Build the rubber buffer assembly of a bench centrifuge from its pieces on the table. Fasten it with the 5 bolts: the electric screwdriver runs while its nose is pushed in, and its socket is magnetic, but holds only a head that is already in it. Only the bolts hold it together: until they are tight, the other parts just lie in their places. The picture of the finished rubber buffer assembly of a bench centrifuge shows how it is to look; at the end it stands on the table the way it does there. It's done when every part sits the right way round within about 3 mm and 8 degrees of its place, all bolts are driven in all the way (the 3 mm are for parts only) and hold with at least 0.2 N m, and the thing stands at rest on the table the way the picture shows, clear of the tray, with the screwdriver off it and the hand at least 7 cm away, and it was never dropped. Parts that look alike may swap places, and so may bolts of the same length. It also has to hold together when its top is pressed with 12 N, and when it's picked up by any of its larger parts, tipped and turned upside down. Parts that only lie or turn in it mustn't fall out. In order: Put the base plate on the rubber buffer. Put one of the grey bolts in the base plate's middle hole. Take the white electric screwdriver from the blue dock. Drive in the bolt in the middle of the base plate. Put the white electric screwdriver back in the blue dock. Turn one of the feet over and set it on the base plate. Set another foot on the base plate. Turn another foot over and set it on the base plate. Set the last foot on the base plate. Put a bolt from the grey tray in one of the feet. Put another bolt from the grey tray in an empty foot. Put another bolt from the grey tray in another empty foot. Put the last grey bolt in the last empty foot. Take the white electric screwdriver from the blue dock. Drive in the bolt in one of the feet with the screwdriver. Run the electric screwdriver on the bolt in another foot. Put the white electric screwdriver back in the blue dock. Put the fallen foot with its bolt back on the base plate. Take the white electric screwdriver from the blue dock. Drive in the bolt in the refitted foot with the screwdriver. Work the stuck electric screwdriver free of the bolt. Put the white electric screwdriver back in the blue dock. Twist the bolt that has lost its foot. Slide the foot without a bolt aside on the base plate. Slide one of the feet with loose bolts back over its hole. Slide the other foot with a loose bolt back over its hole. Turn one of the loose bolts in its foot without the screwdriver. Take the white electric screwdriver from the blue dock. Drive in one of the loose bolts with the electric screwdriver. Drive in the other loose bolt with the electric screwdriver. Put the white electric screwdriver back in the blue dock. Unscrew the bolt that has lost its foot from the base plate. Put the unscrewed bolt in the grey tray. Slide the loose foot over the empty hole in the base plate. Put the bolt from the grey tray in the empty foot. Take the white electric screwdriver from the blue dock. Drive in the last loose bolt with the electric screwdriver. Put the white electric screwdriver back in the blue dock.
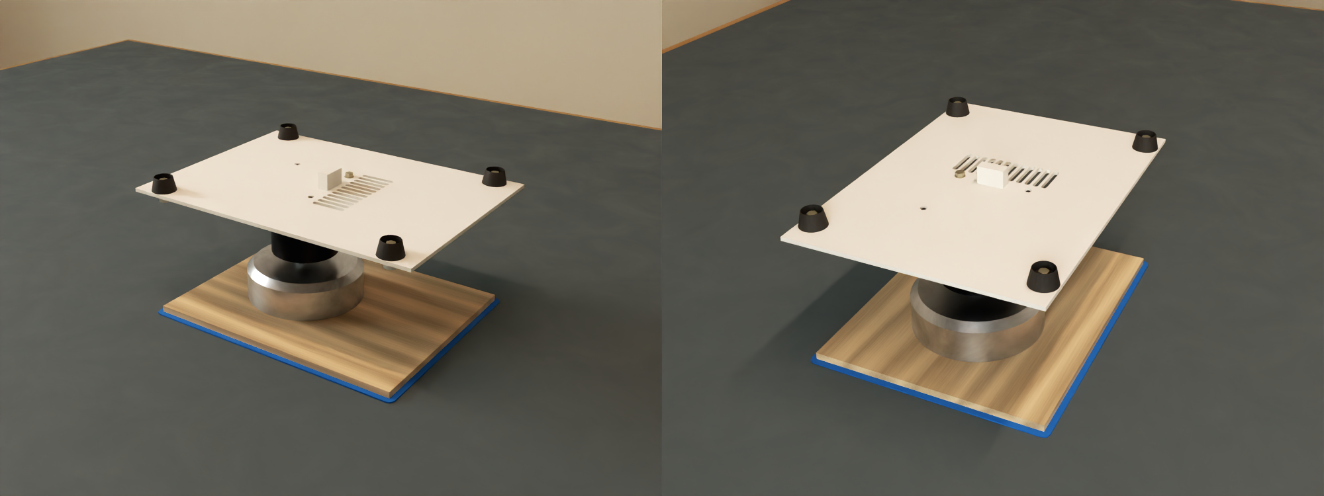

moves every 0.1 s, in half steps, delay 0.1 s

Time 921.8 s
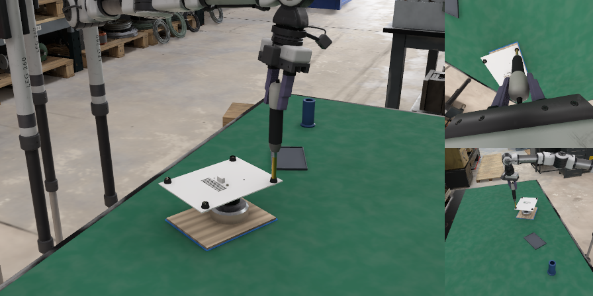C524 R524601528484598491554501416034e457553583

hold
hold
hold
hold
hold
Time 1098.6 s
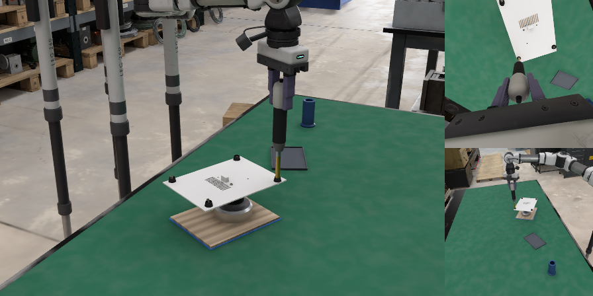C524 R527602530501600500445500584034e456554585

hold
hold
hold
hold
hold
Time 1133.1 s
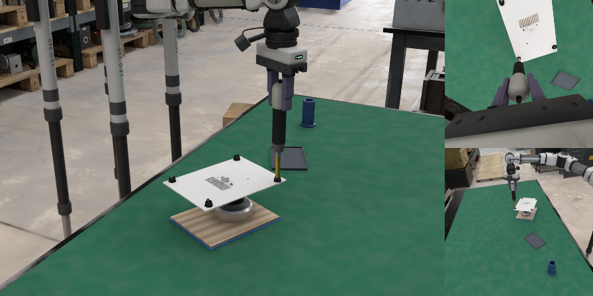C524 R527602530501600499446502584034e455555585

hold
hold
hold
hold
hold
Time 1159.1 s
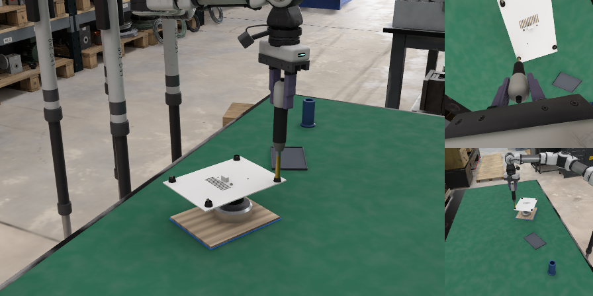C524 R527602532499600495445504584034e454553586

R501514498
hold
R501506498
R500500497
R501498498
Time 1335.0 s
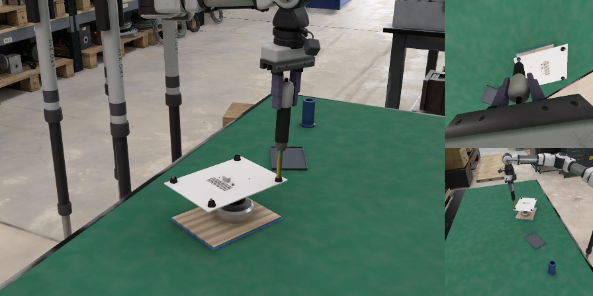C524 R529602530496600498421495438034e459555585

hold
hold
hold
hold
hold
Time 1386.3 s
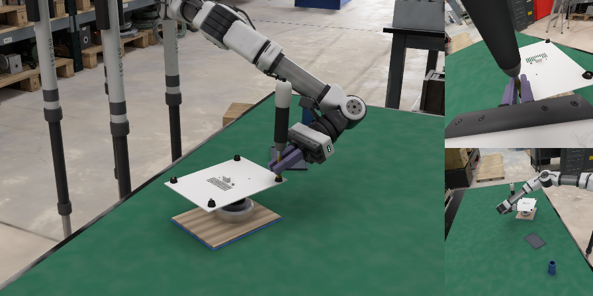C524 R523637528422538450445500584009e497573591

R503500502498500499500
R503500502495500496500
R503498502492500494500
R502498504492500494500
hold
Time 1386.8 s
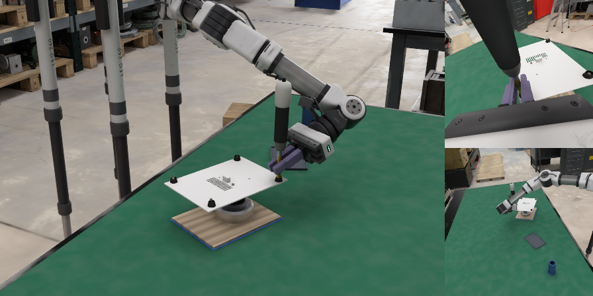C524 R523637527423538449446502584009e496572591

hold
hold
hold
hold
R503500502
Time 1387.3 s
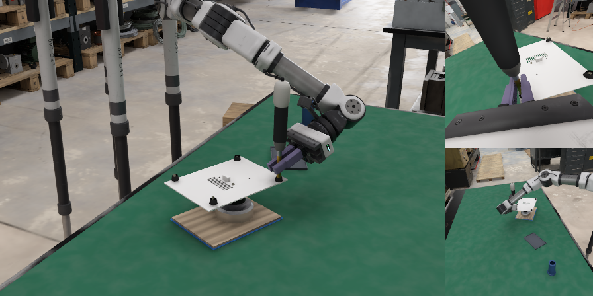C524 R523637528423538449445502584009e496572591

R503500502495500496500
hold
R503498502495498496500
R503500502495488496500
R504500501495480496500
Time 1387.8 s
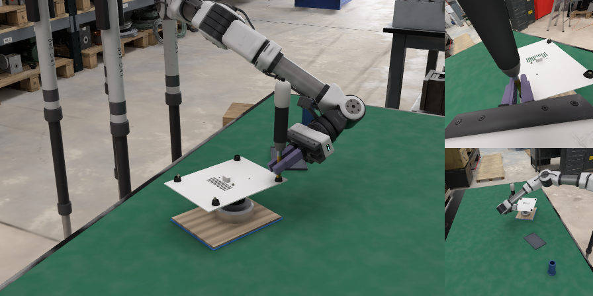C524 R523637527423538448445502583009e495571590

R506500499495474496500
R504500498497478498500
R503500500497486498500
hold
hold
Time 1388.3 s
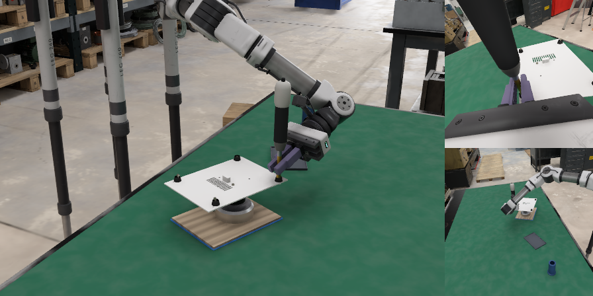C524 R524637527433538436432502573009e491567589

hold
hold
hold
hold
R502500501496500495500
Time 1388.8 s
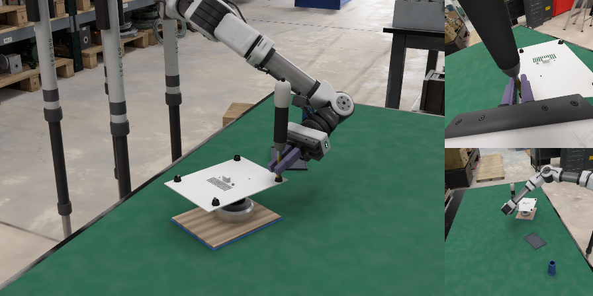C524 R524637527433537436432502573009e491567589

R502500501496494495500
R504500501496484495500
R506500499496476495500
R506500499496474495500
R504500501496482495500
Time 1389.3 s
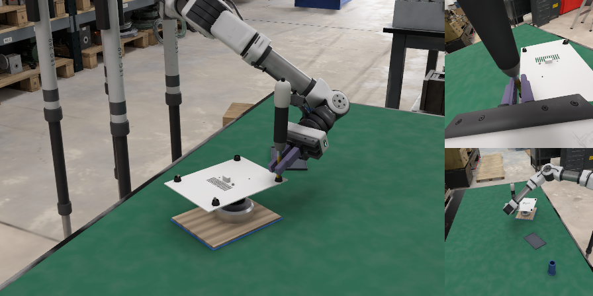C524 R524637527441538429424502565009e487563587

hold
R502500501495498496500
hold
hold
hold
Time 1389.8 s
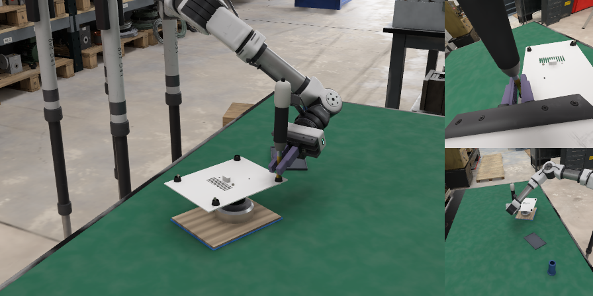C524 R524637526445538426420502561009e486563587

hold
hold
R502500501496496495500
R504498501496488495500
R504498501496480495500
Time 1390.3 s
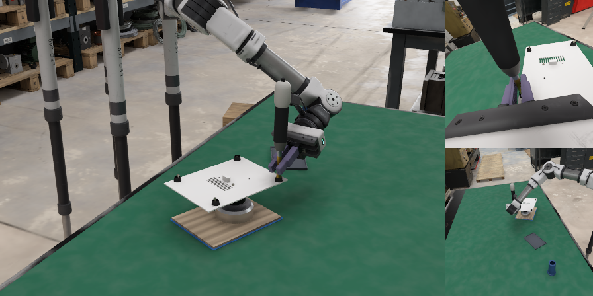C524 R524637526446537425419502559009e485562587

R506498499498474493500
R506500499498476493500
R504500501496486495500
hold
hold
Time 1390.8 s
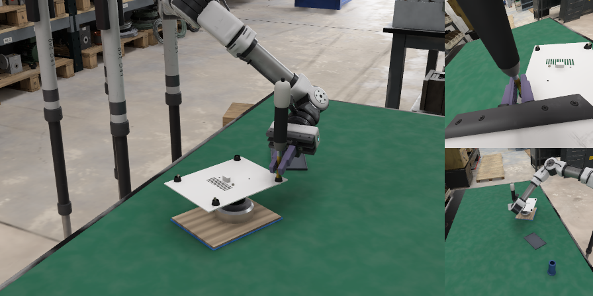C524 R525637526459538417411502545009e481558587

hold
hold
hold
hold
hold
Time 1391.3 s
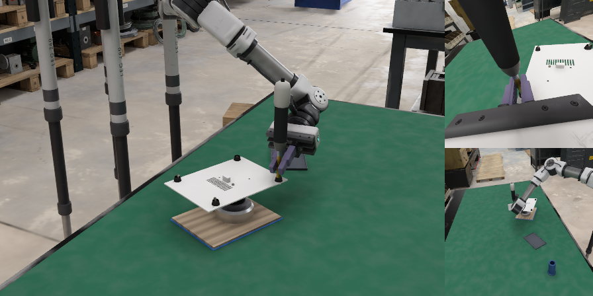C524 R525637526459537417411502545009e481558587

hold
hold
hold
hold
hold
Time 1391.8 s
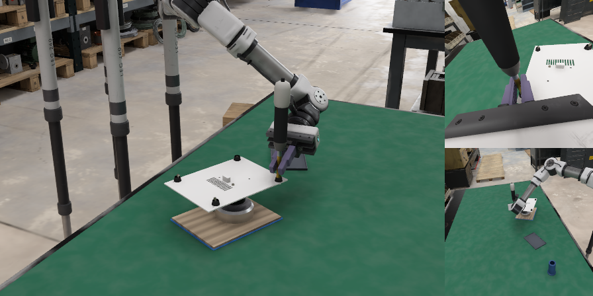C524 R525637526459537417411502545009e481558587

hold
hold
hold
hold
hold
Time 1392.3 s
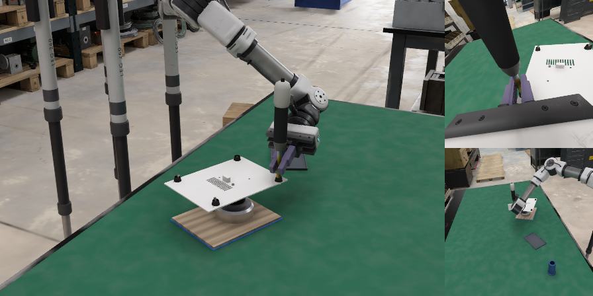C524 R525637526458537417411502545009e481558587

hold
hold
hold
hold
hold
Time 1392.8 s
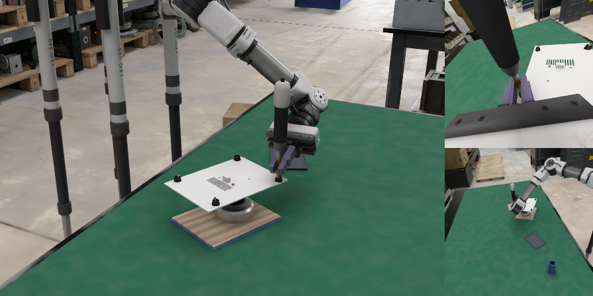C524 R525637526459537417411502545009e481558587

hold
hold
hold
hold
hold
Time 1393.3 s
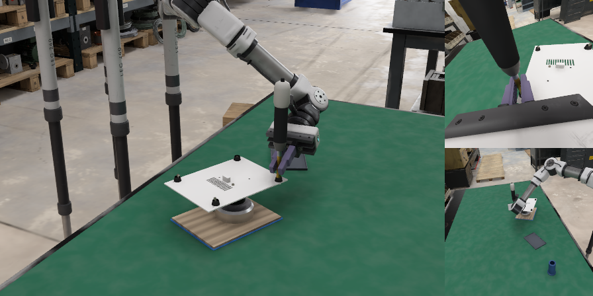C524 R525637526459537417411502545009e481558587

hold
hold
hold
hold
hold
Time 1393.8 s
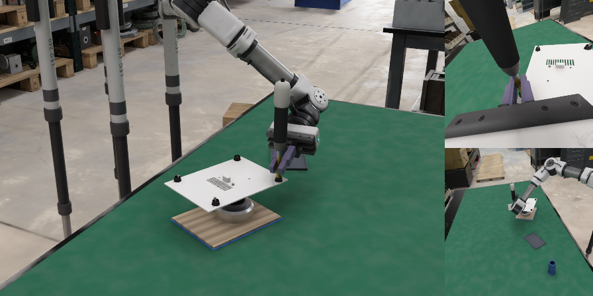C524 R525637526458537417411502545009e481558587

hold
hold
hold
hold
hold
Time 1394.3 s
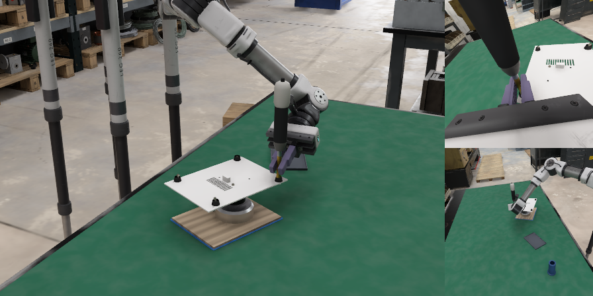C524 R525637526459537417411502545009e481558587

hold
hold
hold
hold
hold
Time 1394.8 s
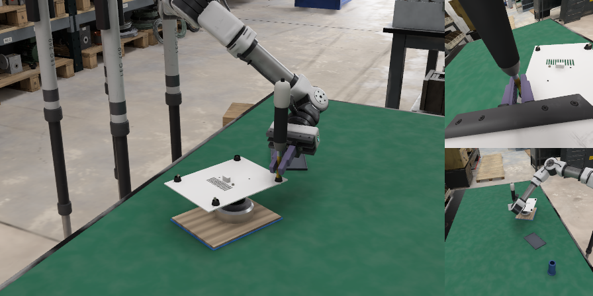C524 R525637526459537417411502545009e481558587

hold
hold
hold
hold
hold
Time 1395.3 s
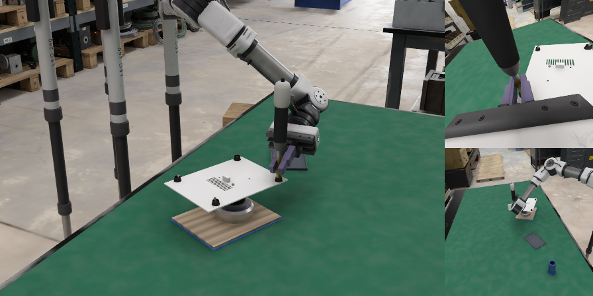C524 R525637526459537417411502545009e481558587

hold
R503500500499500494515
R503500500503500500512
R503500500503500502500
hold
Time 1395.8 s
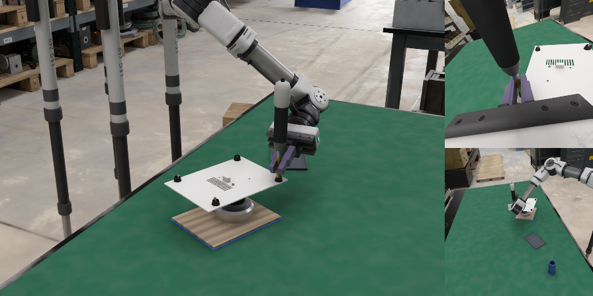C524 R525637526458537417411500546009e482558587

hold
hold
hold
hold
hold
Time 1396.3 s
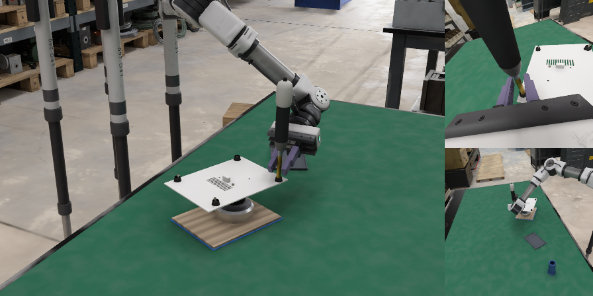C524 R525637526458538418411500545021e482558587

hold
hold
hold
hold
hold
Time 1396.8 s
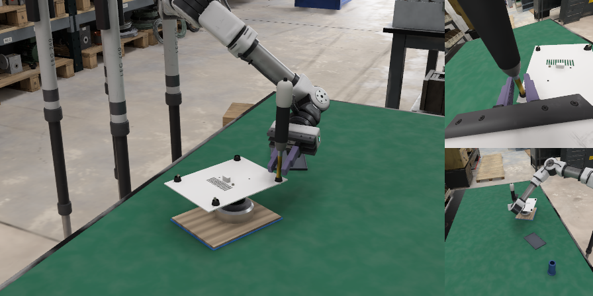C524 R525637526458538418411500545021e481558587

hold
hold
hold
hold
hold
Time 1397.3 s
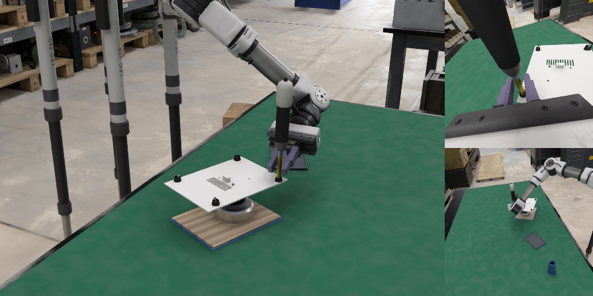C524 R525637526458538418411500545021e481558587

hold
hold
hold
hold
hold
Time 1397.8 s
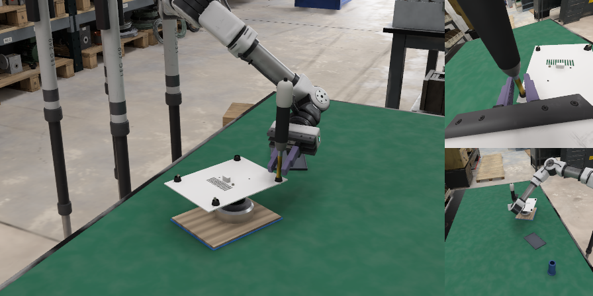C524 R525637526458538418411500545021e481558587

hold
hold
hold
hold
hold
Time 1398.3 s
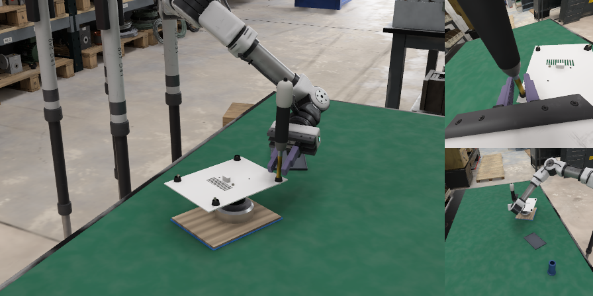C524 R525637526458538418411500545021e481558587

hold
hold
hold
hold
hold
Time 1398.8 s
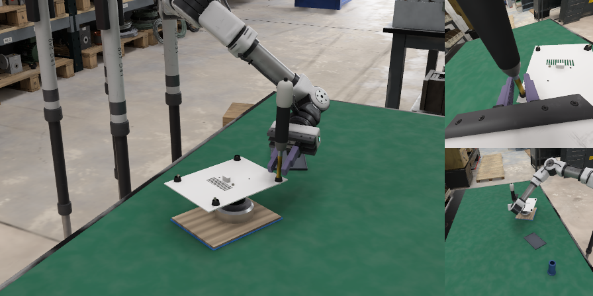C524 R525637526458538418411500545021e481558587

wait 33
R500500500500500500524
hold
hold
R498494499
R498486499500500503500
R501472498
R506458499499500502500
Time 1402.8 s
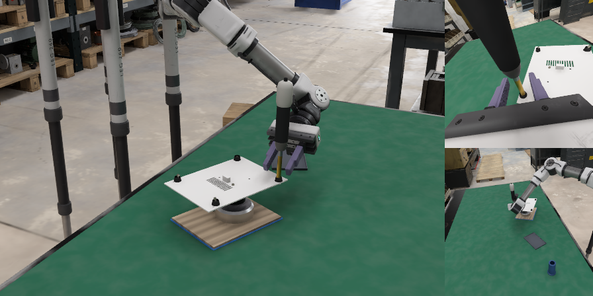C524 R525636526458538418411499545045e481556587

R504444501499500502500
R500438503498500503500e482472501
R499438504e476480499
R499442502498500503500
R502452501
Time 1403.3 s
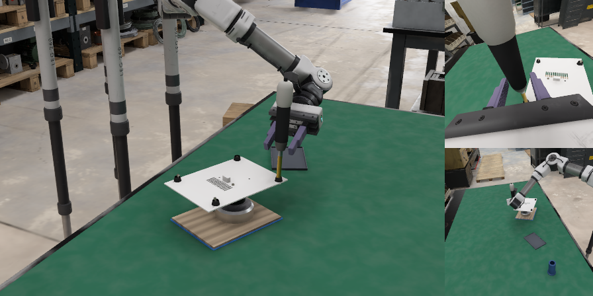C524 R526622526457536417411498545045e477549587

R502466501
R500480500
hold
hold
hold
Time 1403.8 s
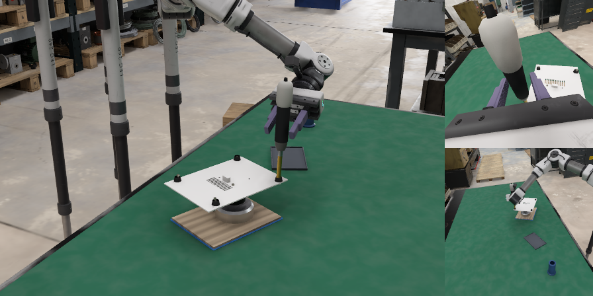C524 R526615527457535417411498545045e476546588

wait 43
R500500500499500502460
R500500500499500502460
R500500500500500500460
hold
hold
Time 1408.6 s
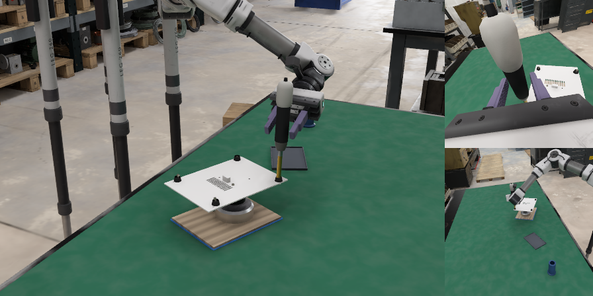C524 R526615527457534417411498545045e477547588

hold
R500500500500500500460
R501500498500500500471
hold
hold
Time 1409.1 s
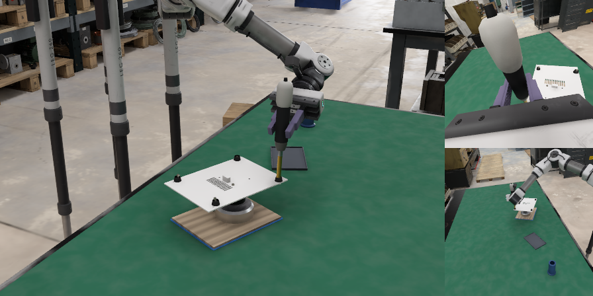C524 R526615526457535417411498545029e477547588

hold
hold
R502500501
hold
hold
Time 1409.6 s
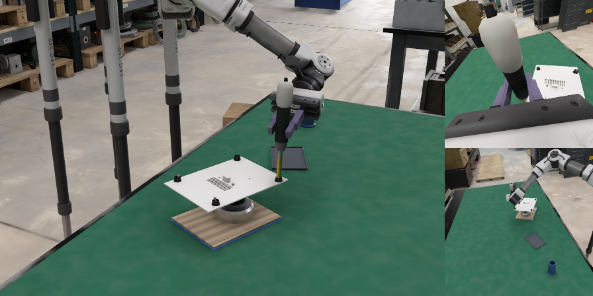C524 R526615527457535417411498545029e477547588

hold
hold
R500498500
R500496500
hold
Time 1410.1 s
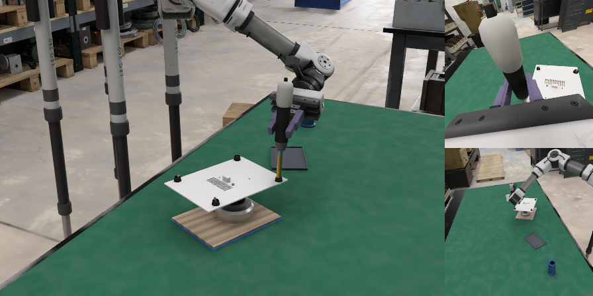C524 R526615527457535417411498545029e477546588

R500494500
R500492500
hold
R500490500
hold
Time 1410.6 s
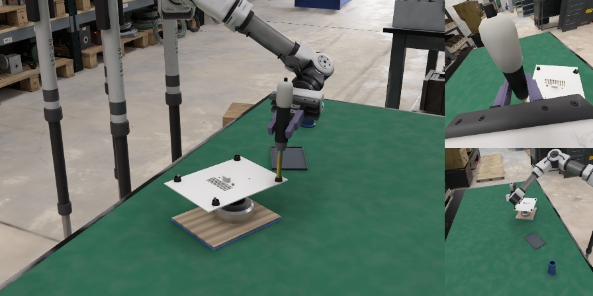C524 R526615526457535417411498545029e476546588

hold
hold
hold
hold
hold
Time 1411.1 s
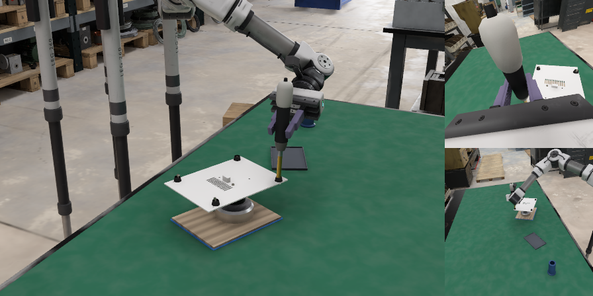C524 R526615526457535417411497545029e476546588

hold
hold
hold
hold
hold
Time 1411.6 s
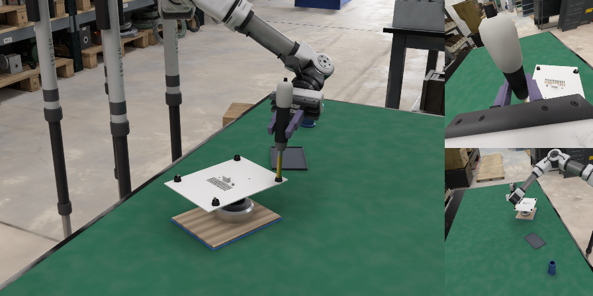C524 R526615526457535417411497545029e476546588

hold
hold
hold
hold
hold
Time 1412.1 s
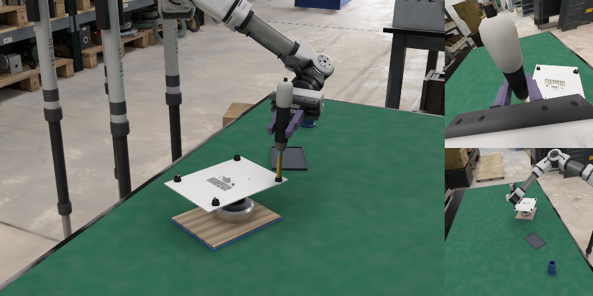C524 R526615526457535417411497545029e476546588

R502490501
hold
hold
hold
hold
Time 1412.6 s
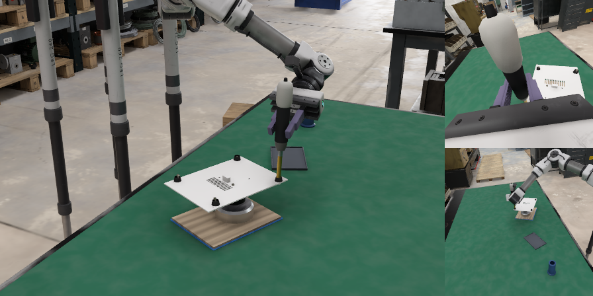C524 R526615526457535417411497545029e476546588

hold
hold
hold
hold
hold
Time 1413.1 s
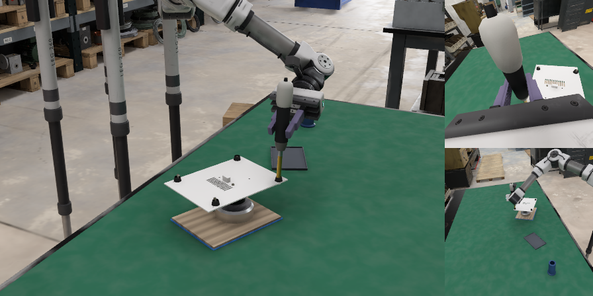C524 R526615526457535417411497545029e476546588

hold
hold
hold
hold
hold
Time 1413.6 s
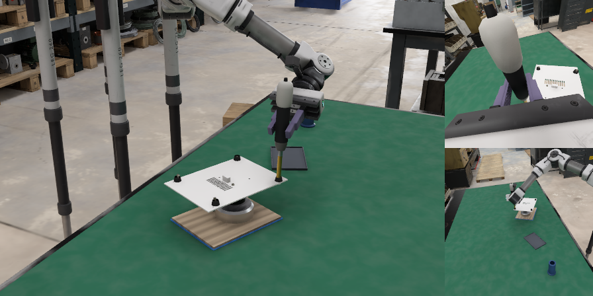C524 R526615526457535417411497545029e476546588

hold
hold
hold
hold
hold
